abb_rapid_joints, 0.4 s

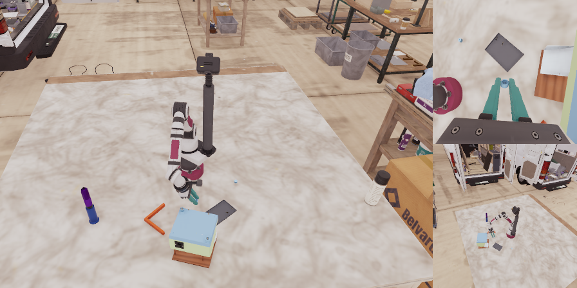R joints -30 30 104 2 74 62, 246 243 139, -40 17 -90, 85 43 -30, 18. Camera 1042 869 1292, -65 -43 -63, -57 82 3
MoveAbsJ [-30.4,30.4,104.4,2.3,74.1,62.1], vmax, fine, tool0;
g_MoveTo 17.9;

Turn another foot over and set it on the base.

MoveAbsJ [-28.7,24.0,97.5,2.2,76.1,71.1], vmax, fine, tool0;
g_MoveTo 9.9;
